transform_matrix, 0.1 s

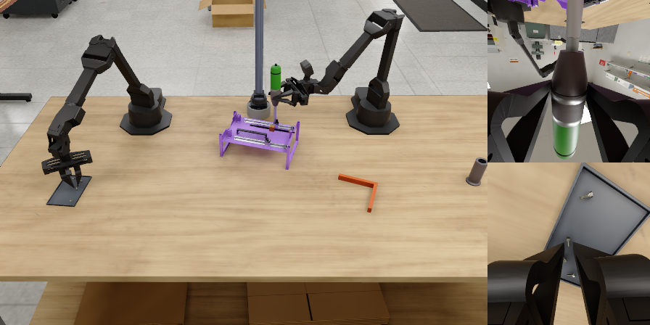R 478 -628 27, 0 0 -100, 42 -91 0, 11. L 207 47 208, 33 -94 4, 94 33 0, 36. Camera 1519 -42 956, -78 -1 -63, -1 100 -1
right matrix: 0.907 0.421 -0.002 0.478 0.421 -0.907 -0.001 -0.628 -0.003 0.000 -1.000 0.027; gripper: 0.011
left matrix: 0.016 0.944 0.329 0.207 -0.037 0.329 -0.944 0.047 -0.999 0.003 0.040 0.208; gripper: 0.036

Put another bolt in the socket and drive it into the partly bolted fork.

right matrix: 0.907 0.421 -0.003 0.478 0.421 -0.907 -0.001 -0.628 -0.003 -0.001 -1.000 0.027
left matrix: 0.015 0.944 0.329 0.207 -0.035 0.329 -0.944 0.047 -0.999 0.003 0.038 0.209; gripper: 0.026
